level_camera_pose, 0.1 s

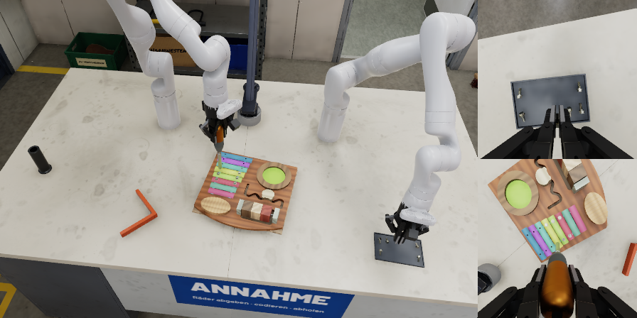R -67 894 891, 1 100 0, -73 0 -69, 34. L 497 1041 591, -5 98 -18, -96 0 30, 4. Camera 1103, 0 75 66, 100 0 0
R483723473501600500427500431034 L624760398495598482404500530004

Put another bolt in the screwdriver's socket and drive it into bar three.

R483724473501600500427501431000 L624757398494598482404500530000
